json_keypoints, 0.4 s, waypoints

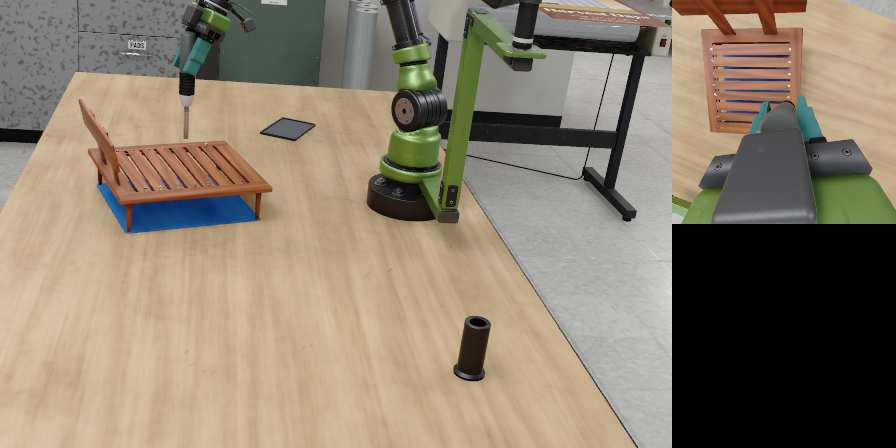R 476 -83 254, 39 22 -90, 50 -87 0, 36. Camera 432 1802 748, -14 -90 -40, -99 11 10
{"arm": {"points": [429.8, -109.3, 361.0, 462.0, -58.3, 253.6, 490.1, -107.0, 253.5]}}

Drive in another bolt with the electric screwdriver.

{"arm": {"points": [391.6, -120.2, 365.4, 426.1, -73.3, 258.0, 449.4, -113.7, 258.0]}}
